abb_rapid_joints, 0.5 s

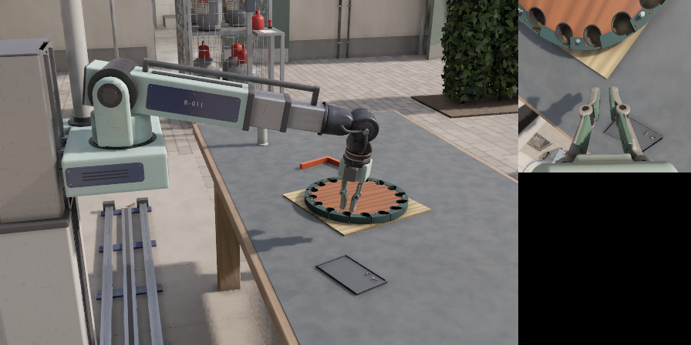R joints 11 80 70 70 7 -85 -64, 615 -86 97, -6 13 -99, 78 -61 -13, 13. Torso joints 695. Base. Camera 83 -1375 728, 21 91 -37, 97 -22 -1
MoveAbsJ [11.2,80.0,69.8,69.8,6.9,-84.9,-64.0], vmax, fine, tool0;
g_MoveTo 13.2;
Set_torso [695.0];
Set_base [0.0,0.0,0.0];

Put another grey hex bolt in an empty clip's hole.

MoveAbsJ [22.8,78.3,73.5,73.5,1.9,-80.2,-49.0], vmax, fine, tool0;
Set_base [0.0,0.2,0.0];
